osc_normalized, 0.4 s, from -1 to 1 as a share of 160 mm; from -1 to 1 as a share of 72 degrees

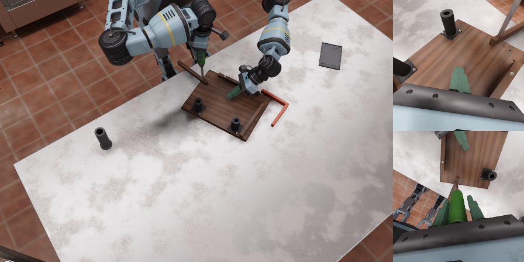R 413 -151 968, -1 1 -100, 70 -71 -2, 41. L 546 -96 792, -23 -71 -66, -81 52 -27, 0. Base. Camera 1117 -696 1961, -39 29 -88, 59 81 1

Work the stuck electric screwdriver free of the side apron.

[0.019, 0.003, -0.002, 0.004, 0.000, 0.128, 0.27, 0.000, 0.000, 0.000, 0.000, 0.000, 0.000, 1.00, 0.000, 0.000, 0.000]
